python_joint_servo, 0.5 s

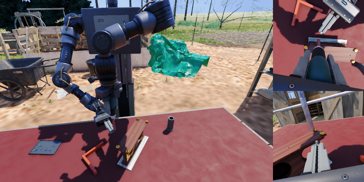R joints 37 13 -113 72 58 -17 -128, 523 29 146, 81 57 -11, 57 -82 -1, 2. L joints 96 4 -112 82 -69 9 -134, 548 55 303, 0 0 -100, -84 54 0, 35. Torso joints 908. Base. Camera 1036 199 665, -88 -5 -48, -5 100 -2
right.servo_j([0.643, 0.221, -1.976, 1.260, 1.009, -0.296, -2.232])
right.gripper.move(0.002)
left.servo_j([1.682, 0.063, -1.958, 1.425, -1.207, 0.161, -2.340])
left.gripper.move(0.035)
torso.move(0.908)
base.move(0.000, 0.000, 0.000)

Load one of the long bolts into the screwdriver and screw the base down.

right.servo_j([0.663, 0.183, -1.978, 1.197, 0.984, -0.301, -2.190])
right.gripper.move(0.000)
left.servo_j([1.685, 0.065, -1.956, 1.429, -1.209, 0.162, -2.339])
left.gripper.move(0.025)
